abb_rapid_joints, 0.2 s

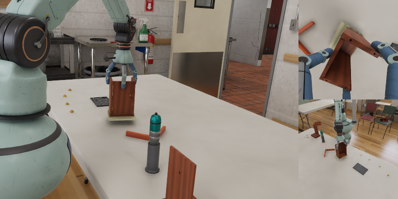R joints -39 46 81 -3 50 -31, 454 377 181, -1 0 -100, 32 95 0, 99, tips 0 -44 146, 58 27 148, -59 27 148. Torso joints 321. Base. Camera -82 -750 494, 50 82 -29, 86 -50 6
MoveAbsJ [-39.3,45.9,81.1,-2.7,50.0,-30.7], vmax, fine, tool0;
g_MoveTo 99.2;
Set_thumb [0.0,-44.1,146.4];
Set_index [58.1,27.1,147.6];
Set_middle [-58.5,27.1,147.5];
Set_torso [320.5];
Set_base [0.0,0.0,0.0];

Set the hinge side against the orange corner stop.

MoveAbsJ [-37.5,45.1,82.1,-2.7,50.3,-41.5], vmax, fine, tool0;
g_MoveTo 84.1;
Set_thumb [0.0,-37.6,145.3];
Set_index [26.2,16.7,146.5];
Set_middle [-26.5,16.7,146.4];
Set_base [0.1,-0.1,0.0];
